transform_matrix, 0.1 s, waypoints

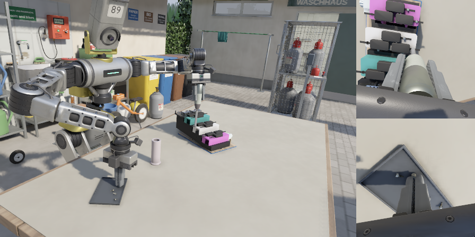R 434 -300 22, 0 -5 -100, 99 13 -1, 2. L 470 222 243, 15 -9 -98, -47 -88 1, 34. Base. Camera 963 -850 526, -46 83 -32, 86 51 7
right matrix: -0.134 0.991 0.000 0.434 0.990 0.133 -0.049 -0.300 -0.048 -0.006 -0.999 0.022; gripper: 0.002
left matrix: 0.869 -0.471 0.153 0.470 -0.462 -0.882 -0.093 0.222 0.179 0.010 -0.984 0.243; gripper: 0.034
base: 0.000 0.000 0.000

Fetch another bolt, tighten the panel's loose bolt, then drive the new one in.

right matrix: -0.130 0.991 0.001 0.437 0.990 0.130 -0.055 -0.283 -0.055 -0.006 -0.998 0.045; gripper: 0.000
left matrix: 0.869 -0.471 0.149 0.471 -0.462 -0.882 -0.090 0.222 0.174 0.010 -0.985 0.254; gripper: 0.024
